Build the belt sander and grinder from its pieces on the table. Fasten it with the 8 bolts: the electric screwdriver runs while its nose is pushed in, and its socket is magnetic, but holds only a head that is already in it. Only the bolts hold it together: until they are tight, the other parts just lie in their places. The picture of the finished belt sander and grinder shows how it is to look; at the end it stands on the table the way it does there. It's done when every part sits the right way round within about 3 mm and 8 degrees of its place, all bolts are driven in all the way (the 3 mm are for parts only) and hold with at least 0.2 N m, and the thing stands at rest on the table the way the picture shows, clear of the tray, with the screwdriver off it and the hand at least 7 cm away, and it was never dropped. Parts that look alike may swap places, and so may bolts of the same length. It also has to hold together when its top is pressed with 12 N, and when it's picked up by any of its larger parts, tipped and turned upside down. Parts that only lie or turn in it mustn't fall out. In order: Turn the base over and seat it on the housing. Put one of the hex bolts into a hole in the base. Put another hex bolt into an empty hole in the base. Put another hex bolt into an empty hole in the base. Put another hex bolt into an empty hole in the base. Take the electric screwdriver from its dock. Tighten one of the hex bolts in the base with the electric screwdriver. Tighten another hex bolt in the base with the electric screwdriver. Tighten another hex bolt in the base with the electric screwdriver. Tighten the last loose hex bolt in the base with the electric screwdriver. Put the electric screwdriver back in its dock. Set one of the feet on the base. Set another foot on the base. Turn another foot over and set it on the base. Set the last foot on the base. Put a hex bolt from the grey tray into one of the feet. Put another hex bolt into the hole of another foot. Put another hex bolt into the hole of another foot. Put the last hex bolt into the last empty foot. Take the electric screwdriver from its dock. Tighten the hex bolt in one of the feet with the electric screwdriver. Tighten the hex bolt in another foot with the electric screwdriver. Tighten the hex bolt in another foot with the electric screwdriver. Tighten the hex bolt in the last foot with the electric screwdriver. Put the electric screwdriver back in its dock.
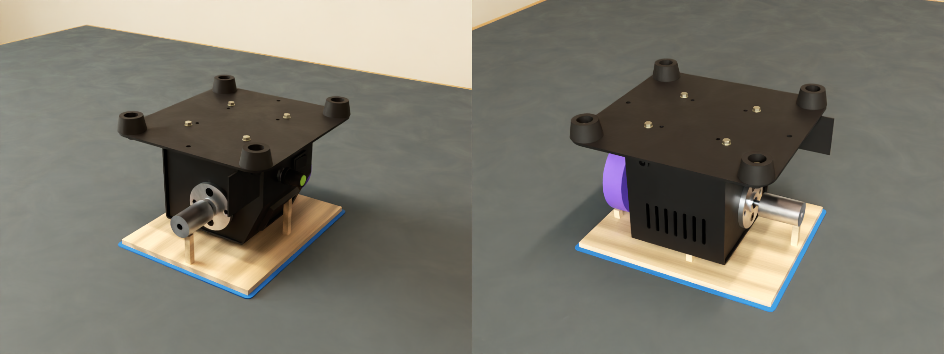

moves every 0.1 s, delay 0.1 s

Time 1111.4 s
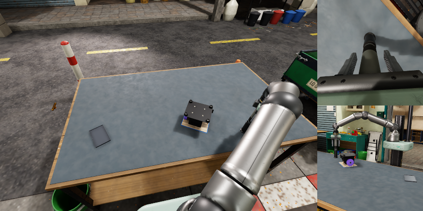C546 R644680394497600503443501418062e593587328

R501489501
R501479501
R500468501
R500461501
R500460501
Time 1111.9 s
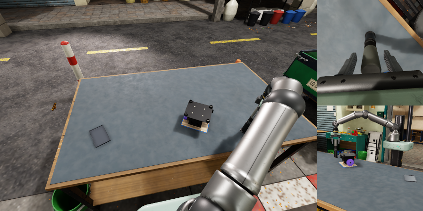C546 R644668395497600503443501418062e591581326

R500465501500500501500
R499475500
R500486499
R500494500
hold
